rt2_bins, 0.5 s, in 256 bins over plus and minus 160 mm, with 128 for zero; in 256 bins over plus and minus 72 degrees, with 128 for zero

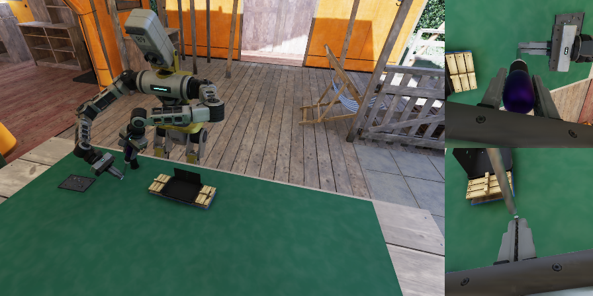R 474 -57 86, -3 81 -58, 100 3 -1, 2. L 469 28 241, 2 -43 -90, -22 -88 41, 35. Base. Camera 1111 638 852, -78 -23 -59, -30 95 2

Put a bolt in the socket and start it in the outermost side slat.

0 128 128 128 128 128 128 255 130 126 121 127 128 128 255 128 128 128
